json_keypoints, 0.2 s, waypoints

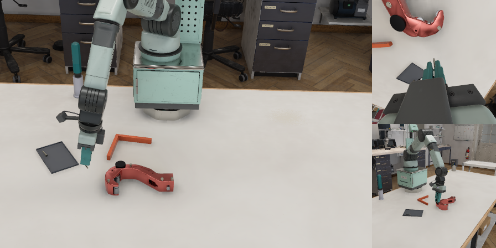R 482 -254 108, -2 -15 -99, 100 -4 -1, 8. Camera 1730 -38 1091, -83 6 -56, 4 100 5
{"arm": {"points": [483.6, -236.1, 226.6, 467.6, -253.4, 108.1, 495.9, -254.7, 107.9]}}

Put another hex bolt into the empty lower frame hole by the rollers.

{"arm": {"points": [483.3, -196.2, 227.0, 466.3, -229.7, 112.3, 491.9, -232.7, 112.3]}}
